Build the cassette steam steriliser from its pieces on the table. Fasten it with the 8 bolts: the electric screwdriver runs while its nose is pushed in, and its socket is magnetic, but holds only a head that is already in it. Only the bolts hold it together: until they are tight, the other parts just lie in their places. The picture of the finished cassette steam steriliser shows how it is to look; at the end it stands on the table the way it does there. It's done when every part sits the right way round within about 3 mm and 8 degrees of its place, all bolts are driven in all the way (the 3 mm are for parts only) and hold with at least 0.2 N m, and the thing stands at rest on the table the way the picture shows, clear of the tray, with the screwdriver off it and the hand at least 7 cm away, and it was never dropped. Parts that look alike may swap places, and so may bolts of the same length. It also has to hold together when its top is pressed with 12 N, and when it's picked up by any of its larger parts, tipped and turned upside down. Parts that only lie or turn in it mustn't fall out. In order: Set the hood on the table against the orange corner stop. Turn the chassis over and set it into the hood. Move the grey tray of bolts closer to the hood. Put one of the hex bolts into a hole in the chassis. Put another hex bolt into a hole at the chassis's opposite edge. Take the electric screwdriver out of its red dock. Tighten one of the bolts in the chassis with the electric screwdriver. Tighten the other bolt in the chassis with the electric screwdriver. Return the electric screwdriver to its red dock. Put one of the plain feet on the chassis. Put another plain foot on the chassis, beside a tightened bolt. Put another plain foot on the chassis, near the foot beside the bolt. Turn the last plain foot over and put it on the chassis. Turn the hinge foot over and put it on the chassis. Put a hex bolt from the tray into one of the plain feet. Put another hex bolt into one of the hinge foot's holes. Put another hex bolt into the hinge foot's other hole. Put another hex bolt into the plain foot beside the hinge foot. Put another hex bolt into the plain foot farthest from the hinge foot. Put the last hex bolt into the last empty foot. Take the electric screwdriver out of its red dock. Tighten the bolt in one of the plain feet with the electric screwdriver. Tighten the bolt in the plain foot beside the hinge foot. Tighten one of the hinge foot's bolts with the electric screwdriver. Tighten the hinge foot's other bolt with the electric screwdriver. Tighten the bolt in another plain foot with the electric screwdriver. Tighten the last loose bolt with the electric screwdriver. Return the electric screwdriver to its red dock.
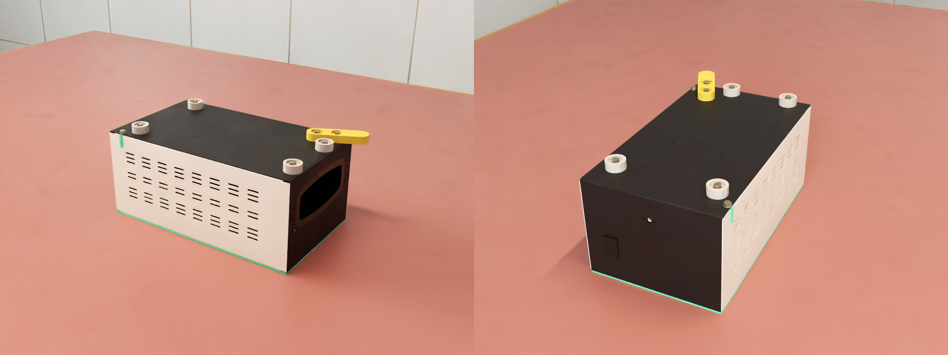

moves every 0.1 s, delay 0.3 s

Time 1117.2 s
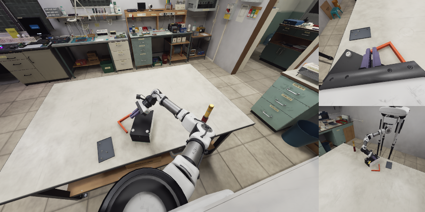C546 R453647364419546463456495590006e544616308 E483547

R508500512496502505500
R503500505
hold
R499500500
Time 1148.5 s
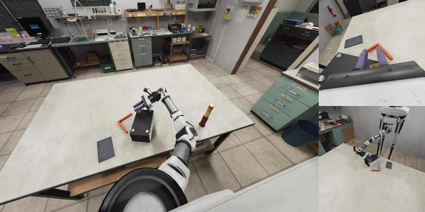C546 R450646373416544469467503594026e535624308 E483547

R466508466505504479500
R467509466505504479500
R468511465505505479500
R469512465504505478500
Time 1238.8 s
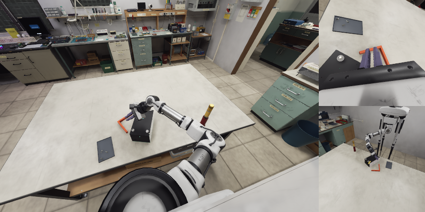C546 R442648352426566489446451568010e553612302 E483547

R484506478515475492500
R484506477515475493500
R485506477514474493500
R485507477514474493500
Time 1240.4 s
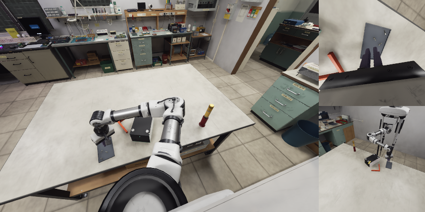C546 R415664316486599494449488415010e510591331 E483547

R497506497503493499500e492503501
R499503498501497500500
hold
R500499501
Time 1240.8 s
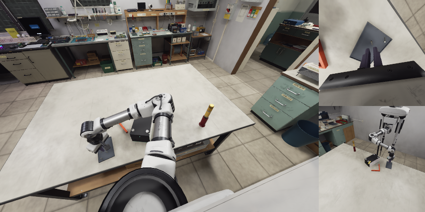C546 R412670313492600503471500404010e502590332 E483547

hold
hold
hold
hold
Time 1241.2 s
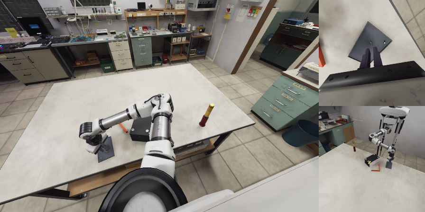C546 R412669313491600503472500404010e502589332 E483547

hold
R500501500
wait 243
R501501499
R503503499
R506507498500501500500
R510512497
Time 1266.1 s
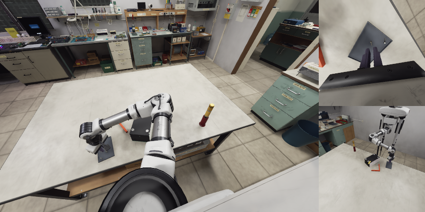C546 R412669313491600503472500404010e502589332 E483547

R510515497
R507514498
R504512499
R501509500
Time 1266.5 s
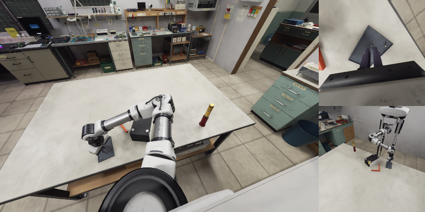C546 R415673312491600503471500404010e505591331 E483547

R500506500
R500504500
hold
hold
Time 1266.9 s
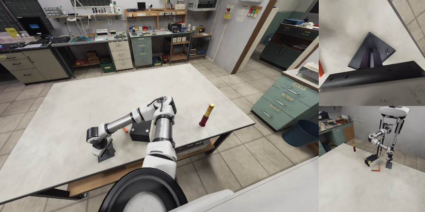C546 R417678311491600503471500404010e505593331 E483547

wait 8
R500502500500501500490
hold
hold
hold
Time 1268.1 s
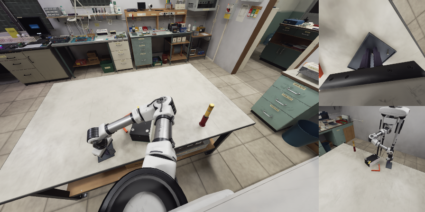C546 R417678311491600503471500404010e505593331 E483547

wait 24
R500501501
R500500501
R500497501
R500493500
R501488500499501500500
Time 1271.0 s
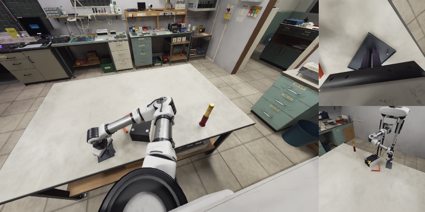C546 R417678311491600503471500404006e505593331 E483547

R503483502496505500500
R505480505491510501500e518499497
R509478509487515502500
R512478512484519502500
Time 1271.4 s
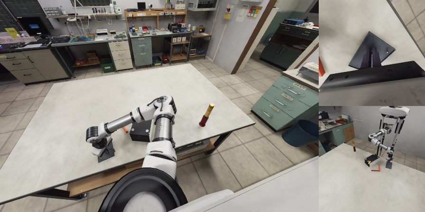C546 R417674311491600502469499405006e507591331 E483547

R514478514481522503500
R516479516479523503500
R517481519479524503500
R518483520480524503500
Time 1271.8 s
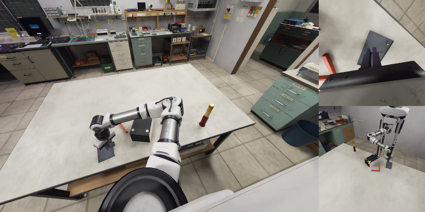C546 R421665316487598484448480417006e520593328 E483547

R519485521480524502500
R519486522480523502500
R518488522479523503500
R519489523479524503500
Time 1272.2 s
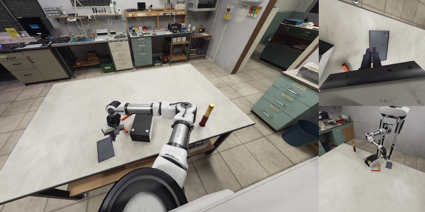C546 R429657324473589462425456451006e533597322 E483547

R519490525480524503500
R518491525480523503500
R518492525480523502500
R518492526480524502500
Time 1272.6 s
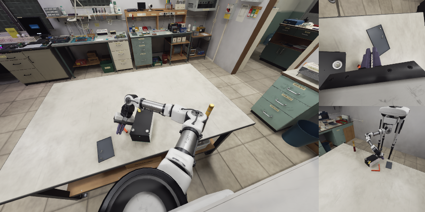C546 R437652334454573450417444495006e542603315 E483547

R519493527480524503500
R519494528480524503500
R519495529480524503500
R519496529480524503500
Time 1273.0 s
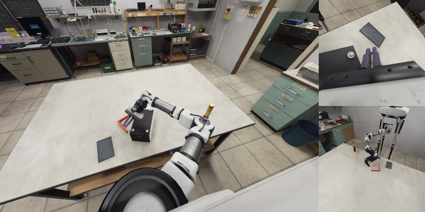C546 R446648346431553452428448546006e548609309 E483547

R520496529480524503500
R521497529480524503500
R521498530480524502500
R520499529481522502500
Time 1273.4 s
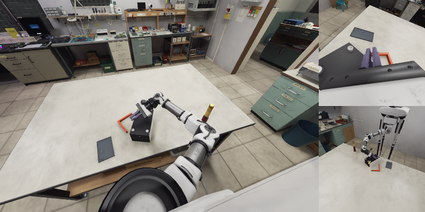C546 R453646357415539464449462578006e552613302 E483547

R518501527483520503500
R515501521486517502500
R511501514490512501500
R505500508495507501500
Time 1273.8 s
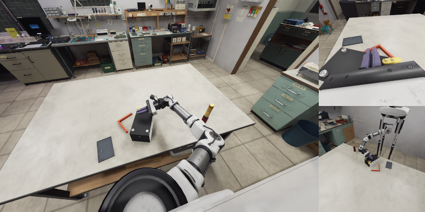C546 R462645370405528485480487597006e555616297 E483547

hold
hold
R500500500
hold
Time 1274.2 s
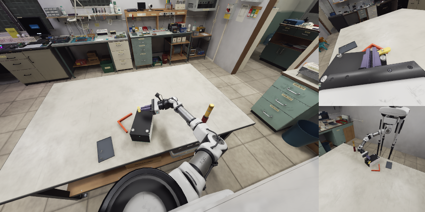C546 R466646375403525496496499600006e557617295 E483547

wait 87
R500500501
R500501504499500500500
R500502508
R500503513
R500503514
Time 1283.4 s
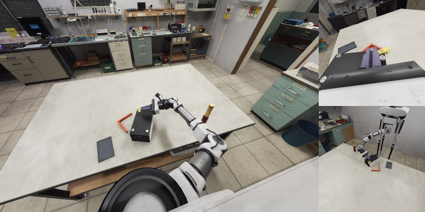C546 R466646376403525496496499600006e556617296 E483547

R500505511
R500505506
R500504503
R499502501
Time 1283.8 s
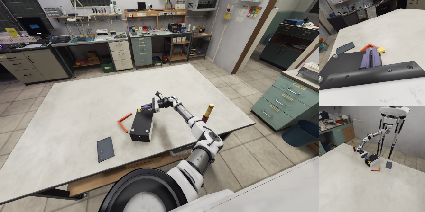C546 R466647381403525496496500600006e553617300 E483547

hold
hold
hold
hold
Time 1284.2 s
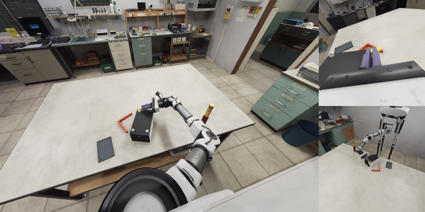C546 R466648382403525496496500600006e552617300 E483547

hold
hold
hold
hold
hold
hold
hold
hold
hold
hold
hold
R501501500
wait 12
R500501500
hold
R500501500
R500501500
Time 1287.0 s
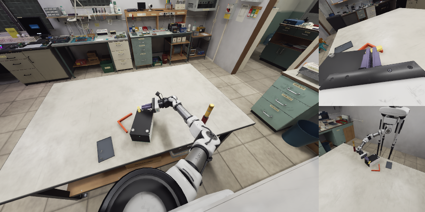C546 R466649382403525496496500600006e552617300 E483547

R500502500
R500502500
hold
R500501500
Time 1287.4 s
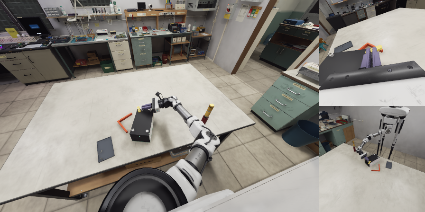C546 R466649382403525496496500600006e552618300 E483547

R500501500
R500501500
R500501500
R500501500
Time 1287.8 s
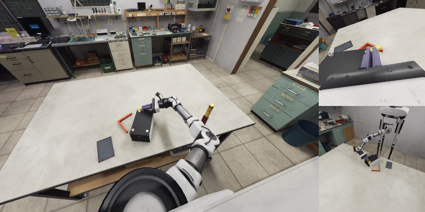C546 R466650382403525496496500600006e551618300 E483547

R500501500
R500501500
R500501500
hold
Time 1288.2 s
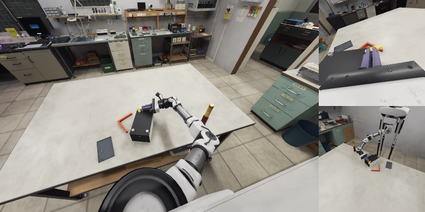C546 R466650382403525496496500600006e551618300 E483547

hold
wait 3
Re491524493
hold
hold
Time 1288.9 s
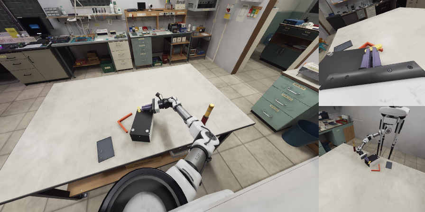C546 R466651382403525496496500600006e551618300 E483547

hold
hold
R500501500
R500502500
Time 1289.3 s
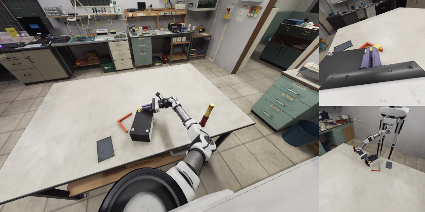C546 R466650382403525496496500600006e549623299 E483547

hold
hold
hold
R500501500
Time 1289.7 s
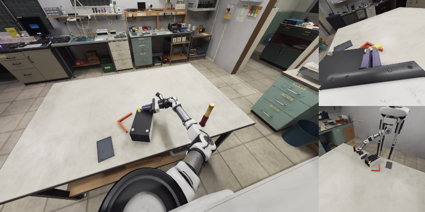C546 R466650382403525496496500600006e549624298 E483547

R501502500
hold
R500502500
hold
R499502500
hold
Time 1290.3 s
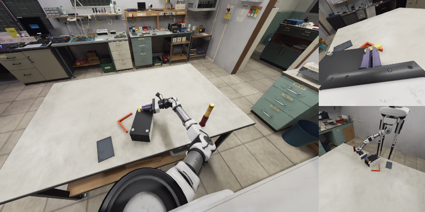C546 R466650382403524496496500600006e548624299 E483547

hold
R500502499
hold
hold
R500502500
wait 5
